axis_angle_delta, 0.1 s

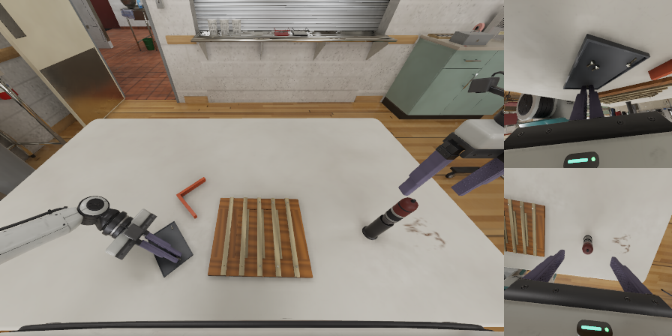R 369 -414 275, 0 0 -100, 0 -100 0, 114. L 294 237 20, -28 -74 -62, 93 -35 0, 6. Base. Head 0 48. Camera 149 0 590, 67 0 -74, 0 -100 0

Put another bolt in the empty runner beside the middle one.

right position: 0.0 0.0 0.0
left position: 0.0 0.0 0.3; rotation: 0.74 -0.67 0.04 0.1; gripper: 0.0
